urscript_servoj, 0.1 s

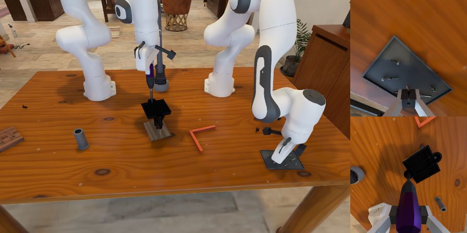R joints 28 -21 21 146 10 54 -33, 331 -42 291, 0 0 -100, 96 -26 0, 32. L joints 3 34 -15 123 19 26 13, 605 485 35, 0 0 -100, -62 78 0, 2. Camera 1118 3 669, -78 6 -63, 7 100 1
servoj([0.4833, -0.3678, 0.3718, 2.5468, 0.1673, 0.9412, -0.5685]) # right
rq_move(153) # right
servoj([0.0604, 0.5852, -0.2561, 2.1418, 0.3277, 0.4521, 0.2212]) # left
rq_move(250) # left

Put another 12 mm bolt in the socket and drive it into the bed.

servoj([0.4817, -0.3612, 0.3758, 2.5485, 0.1614, 0.9358, -0.5626]) # right
rq_move(179) # right
servoj([0.0602, 0.5863, -0.2560, 2.1414, 0.3278, 0.4516, 0.2209]) # left
rq_move(255) # left
